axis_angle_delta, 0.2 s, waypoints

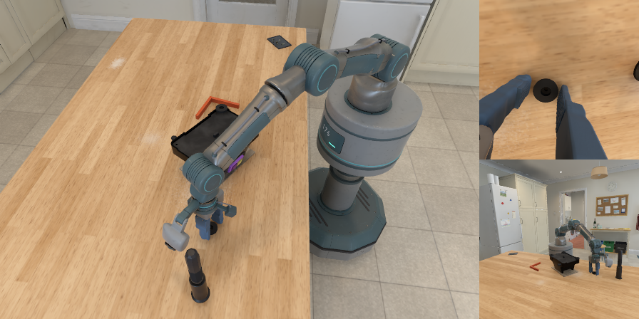R 754 253 14, 7 5 -100, 80 59 9, 49. Base. Camera 847 727 858, -26 -62 -74, -92 38 0

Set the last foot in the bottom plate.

position: -0.4 -0.2 0.0; rotation: 0.65 -0.74 -0.16 0.1; gripper: 4.3
